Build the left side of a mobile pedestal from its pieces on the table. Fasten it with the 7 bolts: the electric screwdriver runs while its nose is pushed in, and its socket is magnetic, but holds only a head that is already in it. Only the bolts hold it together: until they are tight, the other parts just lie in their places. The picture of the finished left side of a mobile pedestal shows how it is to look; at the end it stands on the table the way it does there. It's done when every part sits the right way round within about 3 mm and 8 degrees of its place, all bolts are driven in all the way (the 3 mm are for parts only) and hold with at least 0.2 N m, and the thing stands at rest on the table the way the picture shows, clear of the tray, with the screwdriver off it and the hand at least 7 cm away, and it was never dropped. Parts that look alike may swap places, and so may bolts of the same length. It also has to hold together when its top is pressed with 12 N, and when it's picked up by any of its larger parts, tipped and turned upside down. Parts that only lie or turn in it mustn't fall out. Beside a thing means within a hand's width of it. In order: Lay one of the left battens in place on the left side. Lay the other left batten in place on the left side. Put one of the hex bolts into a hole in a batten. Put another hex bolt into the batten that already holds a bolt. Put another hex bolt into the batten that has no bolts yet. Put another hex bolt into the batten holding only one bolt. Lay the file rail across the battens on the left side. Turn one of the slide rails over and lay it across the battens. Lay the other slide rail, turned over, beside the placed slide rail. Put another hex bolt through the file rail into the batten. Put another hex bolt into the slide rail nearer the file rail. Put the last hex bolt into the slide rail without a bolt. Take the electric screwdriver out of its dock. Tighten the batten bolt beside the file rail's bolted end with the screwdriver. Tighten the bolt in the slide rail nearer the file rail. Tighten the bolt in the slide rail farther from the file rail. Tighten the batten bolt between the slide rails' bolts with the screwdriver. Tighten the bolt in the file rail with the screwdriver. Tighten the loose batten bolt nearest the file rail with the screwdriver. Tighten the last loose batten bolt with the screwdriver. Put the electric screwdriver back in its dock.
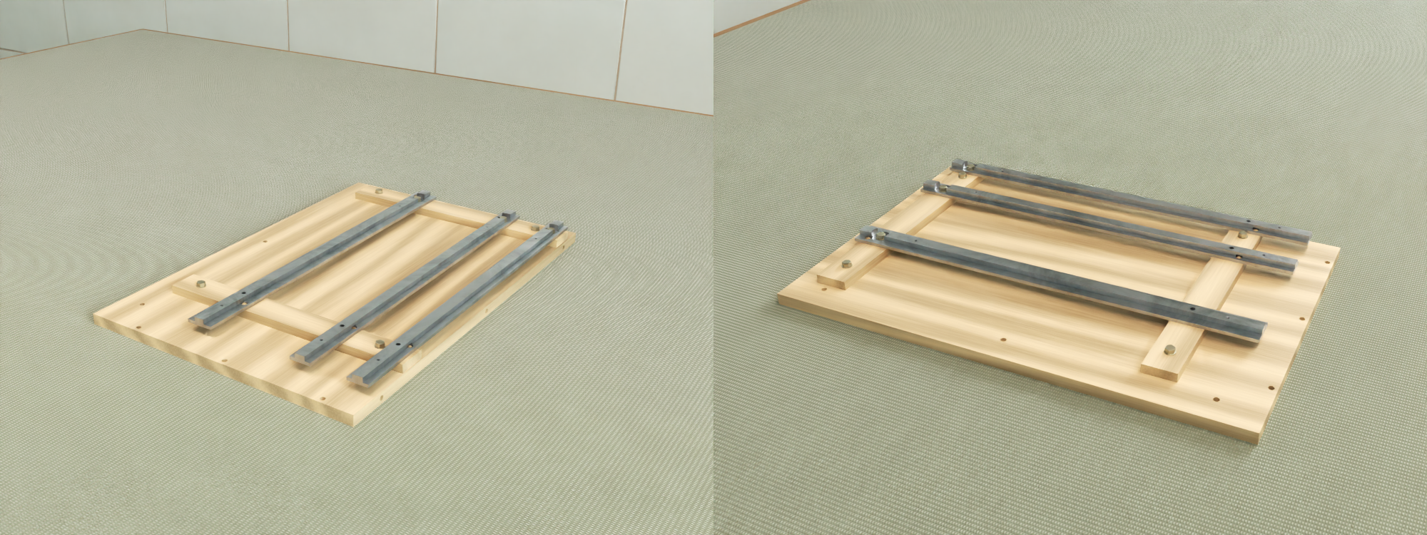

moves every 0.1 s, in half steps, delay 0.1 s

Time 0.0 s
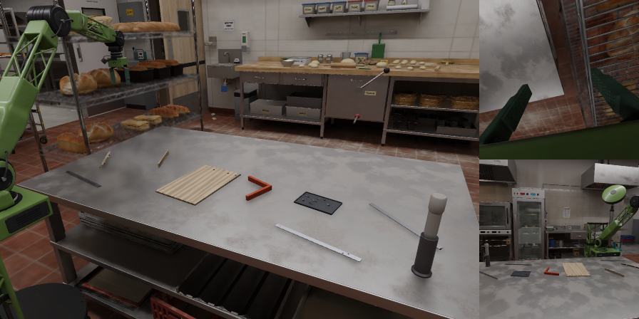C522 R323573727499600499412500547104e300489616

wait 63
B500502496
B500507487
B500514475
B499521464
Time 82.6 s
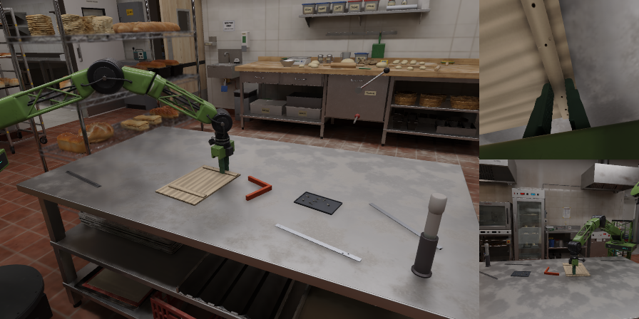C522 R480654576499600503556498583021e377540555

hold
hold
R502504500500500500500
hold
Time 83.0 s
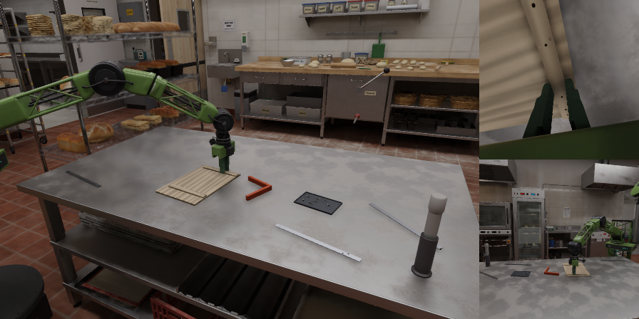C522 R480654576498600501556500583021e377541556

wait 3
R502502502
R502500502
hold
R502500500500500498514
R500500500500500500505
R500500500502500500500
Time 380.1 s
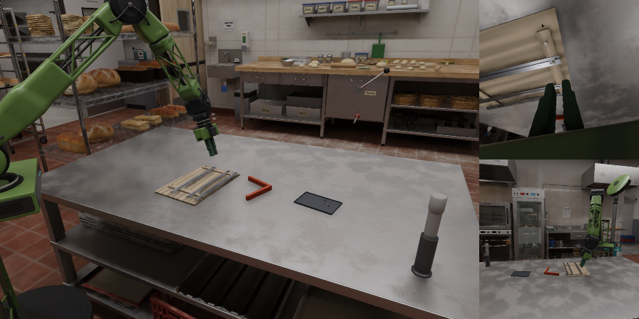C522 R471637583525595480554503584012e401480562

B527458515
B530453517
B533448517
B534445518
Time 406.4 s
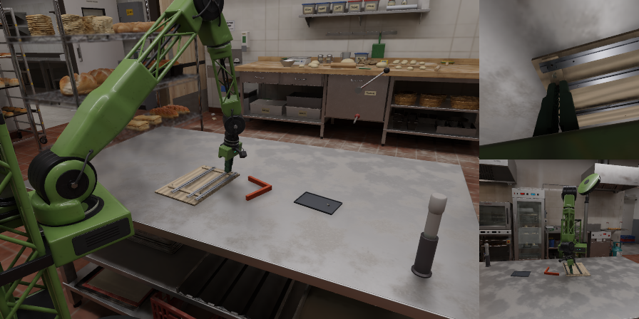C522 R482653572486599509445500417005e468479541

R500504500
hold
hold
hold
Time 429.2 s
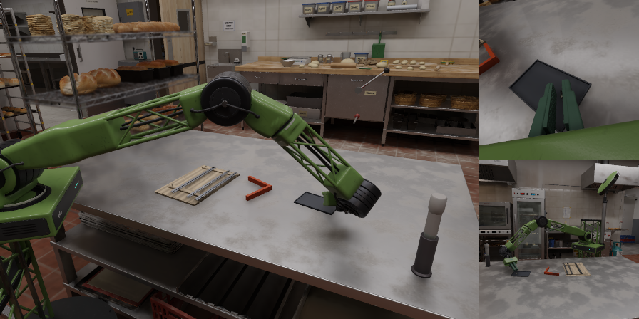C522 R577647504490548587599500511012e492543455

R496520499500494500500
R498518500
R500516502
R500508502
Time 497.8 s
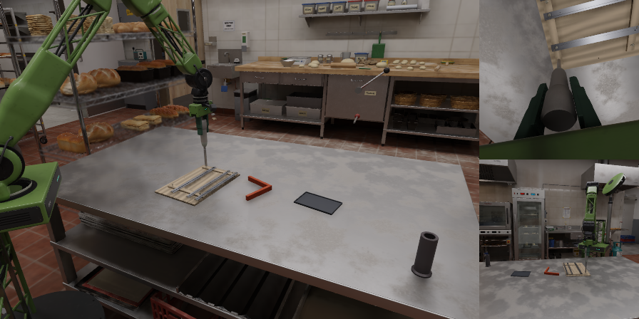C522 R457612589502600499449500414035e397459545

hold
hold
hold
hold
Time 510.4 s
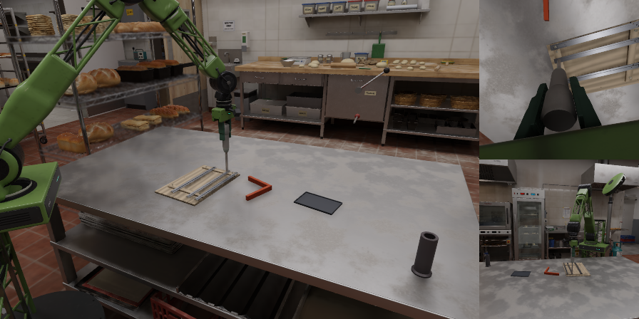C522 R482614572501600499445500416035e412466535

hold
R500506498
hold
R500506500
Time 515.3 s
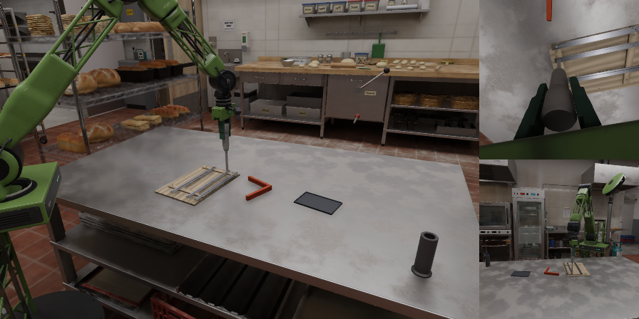C522 R482612572502600499449500414035e411465535

hold
hold
hold
hold
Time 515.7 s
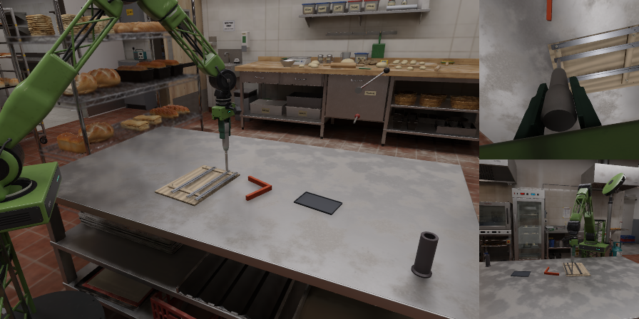C522 R482612572501600499450500413035e411465535

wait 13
R502496500
R502490498
R509484495500502500500
R522480485500506500500
R531484480500508500500
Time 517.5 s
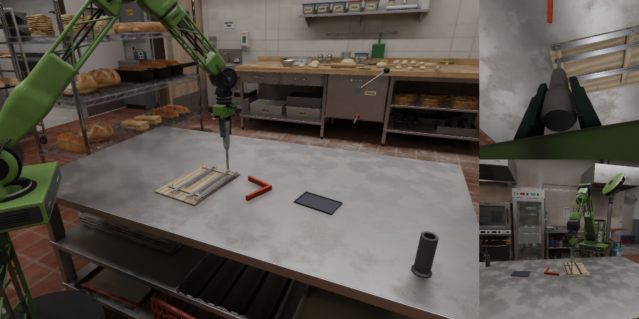C522 R483609572501600499449500414035e411464534

R529490482500506500500
R518496488500504500500
R509498495
hold
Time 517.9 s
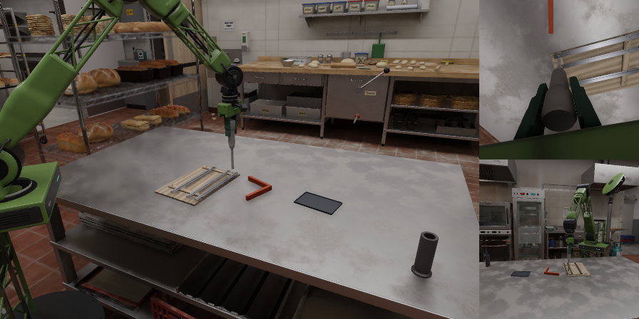C522 R489608568501600499445500416035e413465531

hold
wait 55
R500498498
R503500496
R507502495
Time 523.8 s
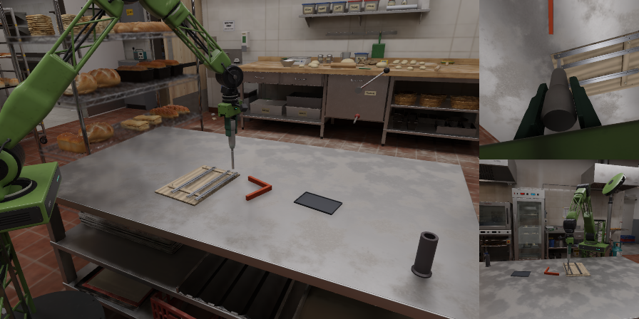C522 R489608568501600499445500416035e413465531

R509506495
R507510495
R505512497
R502510498
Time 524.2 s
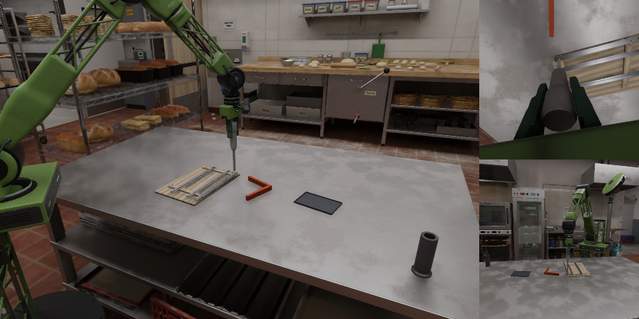C522 R491610567501600499445500416035e415466531

R500508500
R500508500
R502506500
R500506500
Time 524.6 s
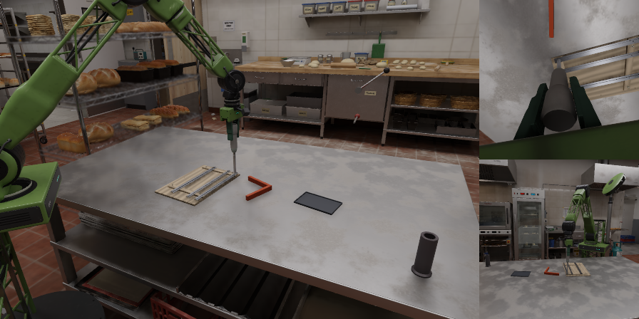C522 R491612567501600499445500416035e416468531

R500510500
R500510500
R500510502
R498510502
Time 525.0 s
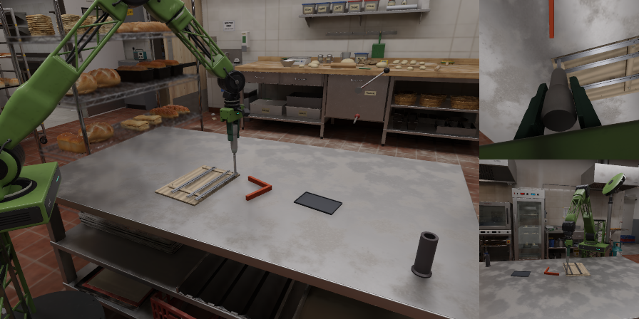C522 R491613567502600499445500416035e416468532

hold
R498510500
hold
hold
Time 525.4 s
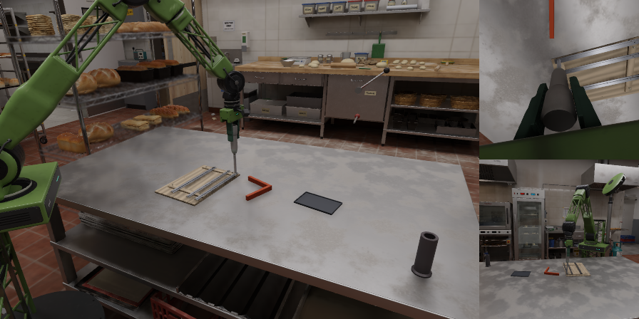C522 R491613567502600498445500416035e416468532

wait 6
R498504502
R498498500
R496492499
R496488501
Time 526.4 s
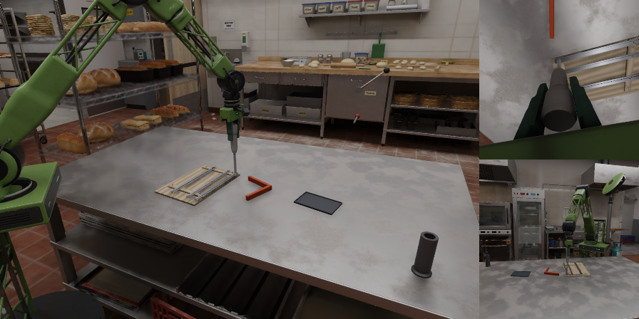C522 R491612567502600499445500416035e416468532

R495482503
R493478505
R491482505
R493490505
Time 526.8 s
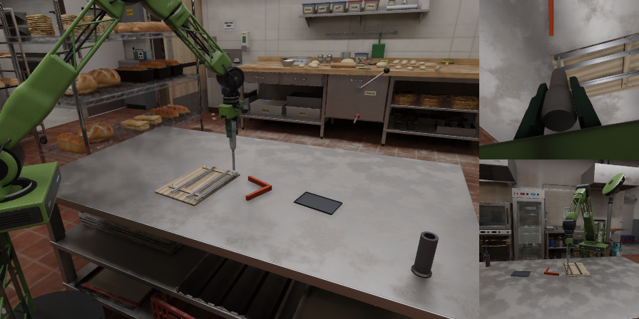C522 R489608568501600499445500416035e414466531

hold
hold
R500498500
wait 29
R503500496
R507502495
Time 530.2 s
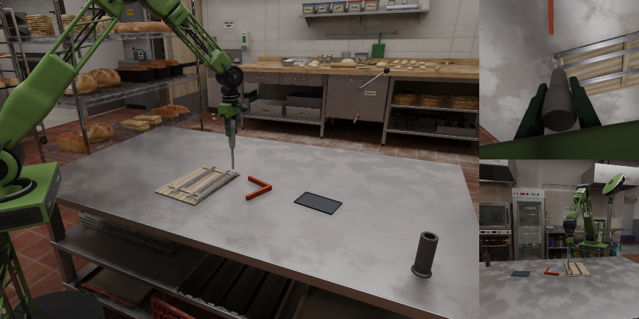C522 R489608568501600499445500416035e413465531

R509504493
R509506493
R505510495
R502512498
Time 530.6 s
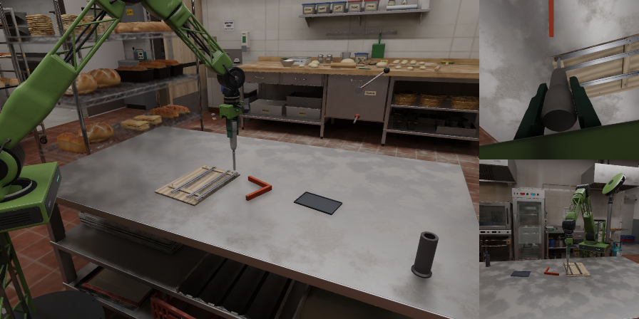C522 R491609567501600499445500416035e415466531

R500508500
R500506500
R500506500
R500506500
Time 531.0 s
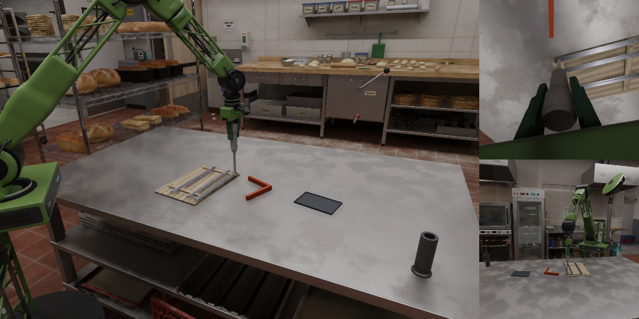C522 R491611567501600499445500416035e416467531

R500506500
R500508502
R500508500
R498508500
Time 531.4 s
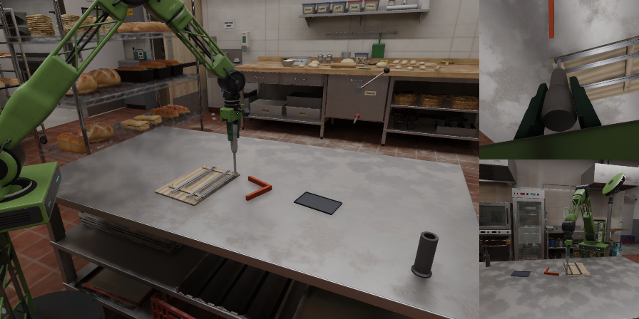C522 R491612567502600499445500416035e416468531

R500510500
hold
hold
hold
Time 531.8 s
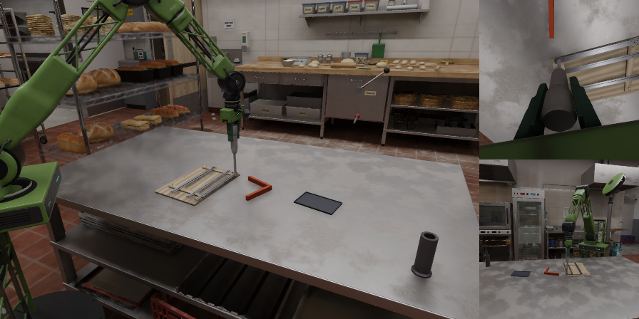C522 R491613567501600499445500416035e417468532

hold
hold
hold
hold
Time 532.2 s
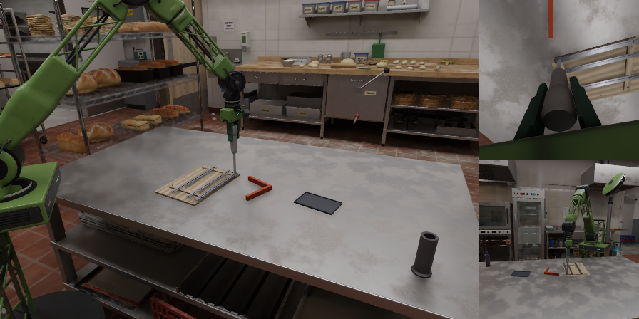C522 R491613567501600499445500416035e417468531

hold
hold
hold
hold
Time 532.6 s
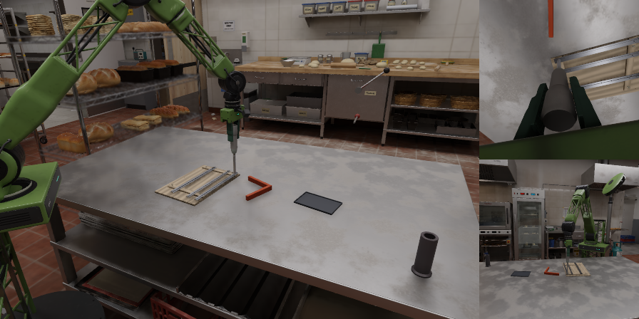C522 R491613567500600499445499416035e417468531

hold
hold
hold
hold
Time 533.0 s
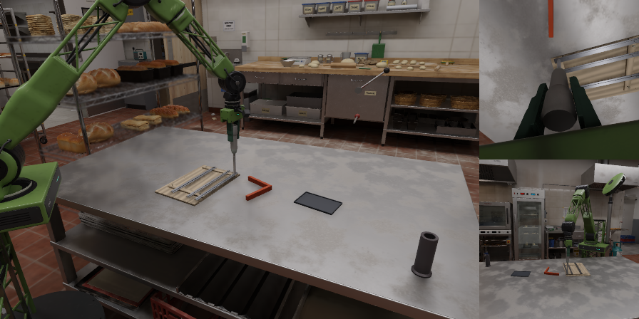C522 R491613567500600499445500416035e417468531

hold
hold
R500506498
hold
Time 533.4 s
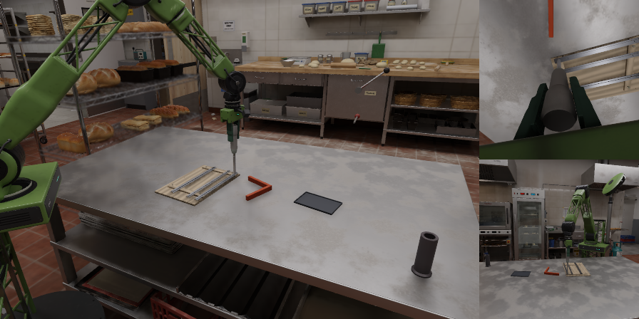C522 R491613567500600499445500416035e417468531

hold
hold
R500506500
hold
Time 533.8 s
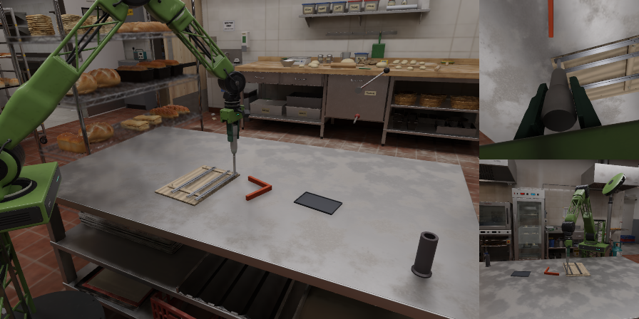C522 R491613567501600499445500416035e417468531

R500506500
R500506500
hold
R500506500
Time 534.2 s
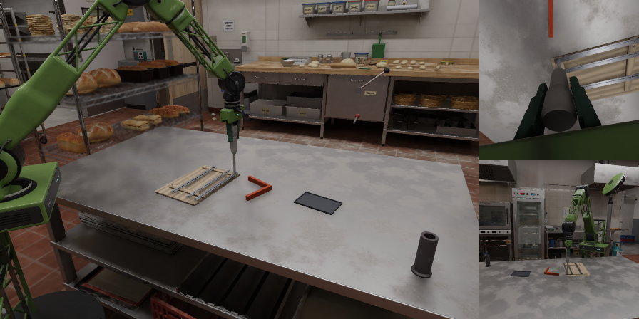C522 R491613567501600499445500416035e417468532

hold
R500506500
R500508500
hold
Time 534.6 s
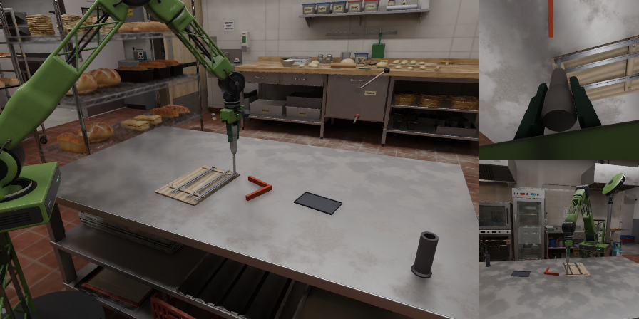C522 R491613567501600499445500416035e417468532

hold
hold
R500508500
hold
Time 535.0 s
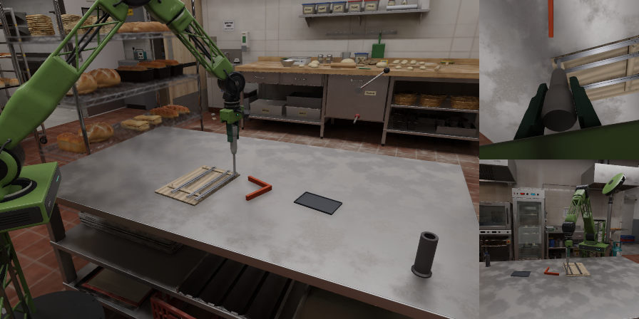C522 R491614567501600499445500416035e417468532

hold
R502506500
R502508500
hold
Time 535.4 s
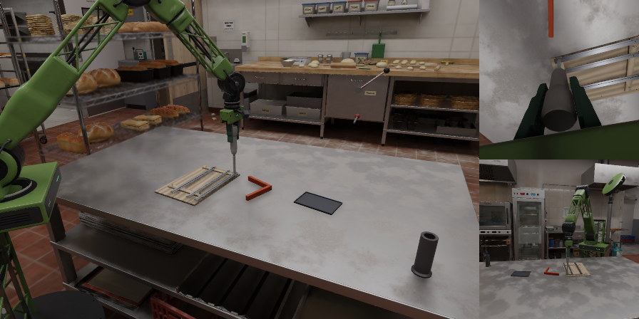C522 R491614567501600499445500416035e417469532

hold
hold
hold
hold
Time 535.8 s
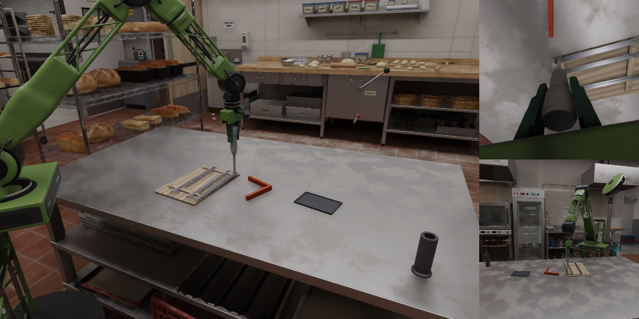C522 R491614567501600499445500416035e417469532

hold
hold
R500508502
hold
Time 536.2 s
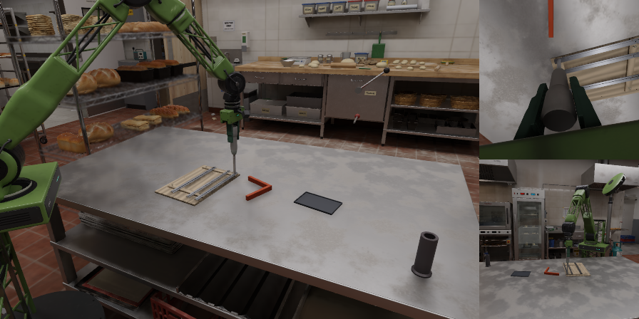C522 R491614567501600499445500416035e417469532

R500508500
hold
hold
hold
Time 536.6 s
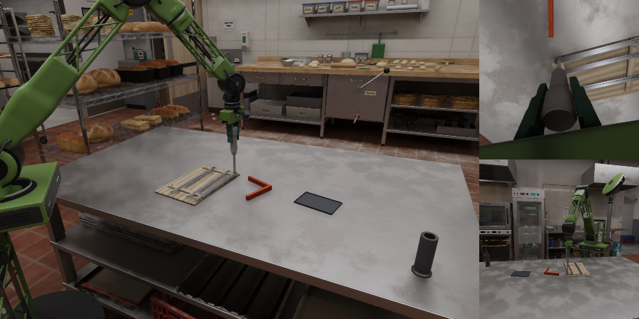C522 R491614567501600499445500416035e417469532

hold
hold
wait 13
R500506500
R500502500500498500500
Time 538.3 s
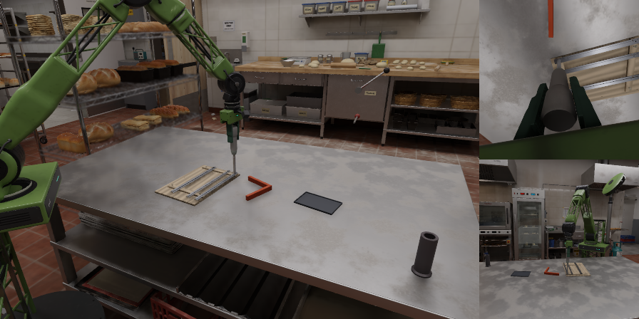C522 R491614567501600499445500416035e417469532

R500500500500494500500
R502496500500492500500
R502492500500494500500
R500490500
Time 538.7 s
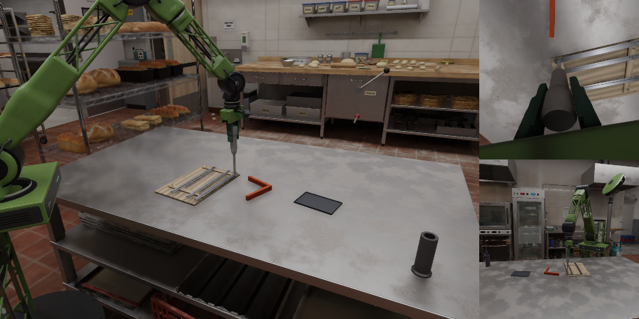C522 R491613567501600499449500414035e417468532

R500486502
hold
hold
hold
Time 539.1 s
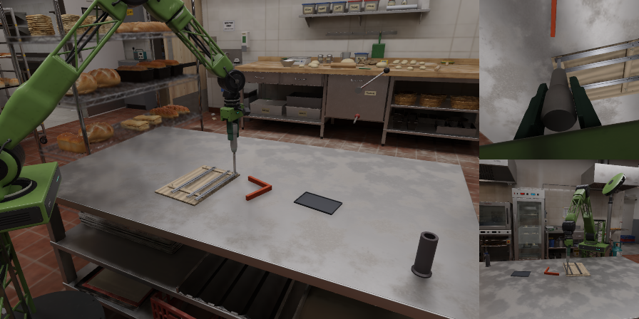C522 R491612567501600499449500414035e416468532

hold
hold
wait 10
R500494500
R498490500
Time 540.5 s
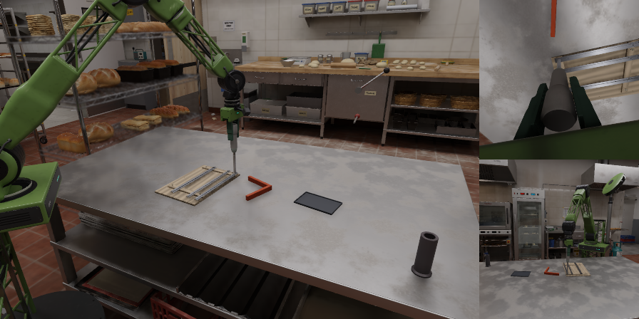C522 R491612567501600499449500414035e416468532

R494484503500502500500
R484480510500504500500
R480482513500506500500
R482490512500506500500
